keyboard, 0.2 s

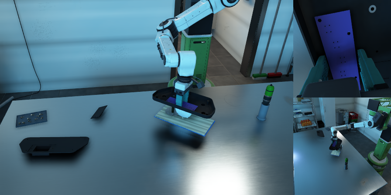R 172 718 1049, -2 100 -2, 54 3 84, 53. Base. Camera 844, 0 55 84, 100 0 0

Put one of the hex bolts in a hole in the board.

> r2
